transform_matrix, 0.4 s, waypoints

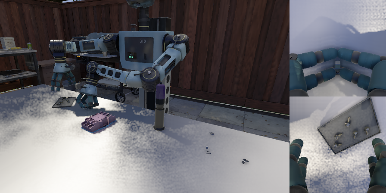R 401 -331 91, 0 0 -100, 99 17 0, 112, tips 19 -66 131, 19 66 131, -19 66 131, -19 -66 131. L 446 -129 3, 41 -2 -91, -5 -100 0, 0, tips 19 6 109, 19 -7 109, -19 -11 108, -19 11 108. Base. Camera 1002 543 375, -82 -46 -34, -49 87 1
right matrix: -0.170 0.985 0.003 0.401 0.985 0.170 0.002 -0.331 0.001 0.004 -1.000 0.091; gripper: 0.112; thumb: 0.019 -0.066 0.131; index: 0.019 0.066 0.131; middle: -0.019 0.066 0.131; ring: -0.019 -0.066 0.131
left matrix: 0.909 -0.045 0.415 0.446 -0.040 -0.999 -0.021 -0.129 0.415 0.002 -0.910 0.003; gripper: 0.000; thumb: 0.019 0.006 0.109; index: 0.019 -0.007 0.109; middle: -0.019 -0.011 0.108; ring: -0.019 0.011 0.108
base: 0.000 0.000 0.000

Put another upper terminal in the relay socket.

right matrix: -0.170 0.985 0.003 0.401 0.985 0.170 0.001 -0.331 0.000 0.003 -1.000 0.091
left matrix: 0.908 -0.044 0.416 0.446 -0.040 -0.999 -0.020 -0.129 0.417 0.002 -0.909 0.001; thumb: 0.019 0.006 0.108; index: 0.019 -0.006 0.108; middle: -0.019 -0.008 0.107; ring: -0.019 0.007 0.107
